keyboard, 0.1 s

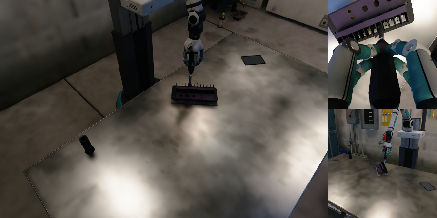R 148 764 985, -3 99 -14, -19 13 97, 26, tips 0 -20 145, 20 -6 145, 12 18 146, -13 18 146, -21 -6 145. Base. Camera 973, -1 76 65, 100 1 0

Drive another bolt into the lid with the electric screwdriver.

> r1 s6 i2 x15
